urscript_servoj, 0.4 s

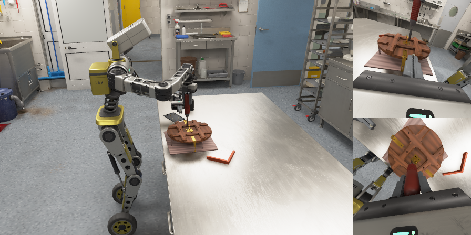R joints 84 38 -78 99 87 -99 1, 453 -150 266, 0 0 -100, 87 -50 0, 31. L joints 21 24 -29 72 -63 72 -97, 436 50 115, 0 -100 -10, -100 0 1, 2. Torso joints 456. Base. Camera 214 -1779 926, 10 90 -42, 99 -11 -1
servoj([1.4672, 0.6580, -1.3532, 1.7325, 1.5137, -1.7329, 0.0122]) # right
rq_move(183) # right
servoj([0.3603, 0.4149, -0.5128, 1.2517, -1.0932, 1.2534, -1.6951]) # left
rq_move(251) # left
set_torso([0.456])
set_base([0.000, 0.000, 0.0000])

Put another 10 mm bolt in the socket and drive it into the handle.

servoj([1.5330, 0.4877, -1.3298, 1.6734, 1.5591, -1.7923, 0.1308]) # right
rq_move(255) # right
servoj([0.3601, 0.4122, -0.5130, 1.2431, -1.0929, 1.2557, -1.7029]) # left
rq_move(255) # left
set_torso([0.458])
